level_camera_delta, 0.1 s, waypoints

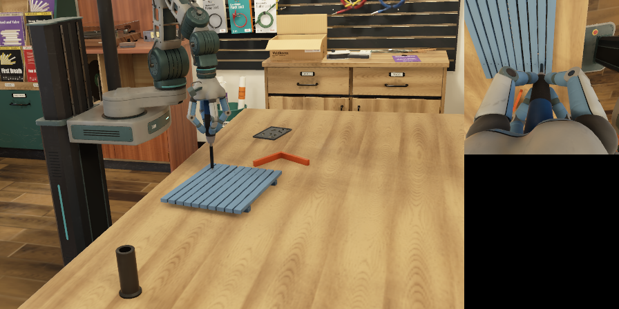R -94 476 1660, 0 100 -1, -34 1 94, 25, tips 0 -22 155, 21 0 155, 0 21 155, -22 0 155. Base. Camera 1400, -2 32 95, 100 5 0

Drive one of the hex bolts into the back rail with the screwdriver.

R500502501500500500485t499520489i471495481m494471482r535495477 B500500500
